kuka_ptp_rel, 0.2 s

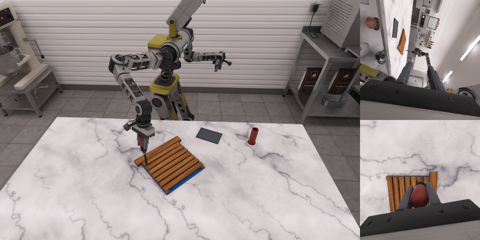R joints 63 125 -88 92 -88 67 79, 108 -693 197, -7 -20 -98, -94 34 0, 32. L joints -10 33 5 115 123 -80 -165, 309 142 238, 0 -100 1, 0 1 100, 40. Torso joints 435. Base. Camera 524 -1324 987, -25 72 -65, 95 32 -1

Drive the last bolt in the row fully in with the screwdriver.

R: PTP_REL {A1 0.04, A2 2.32, A3 -1.61, A4 2.57, A5 -0.17, A6 -1.55, A7 0.19}
R: GRIP(0.0)
L: PTP_REL {A1 0.09, A2 -0.01, A3 -0.09, A4 -0.05, A5 -0.05, A6 0.03, A7 0.04}
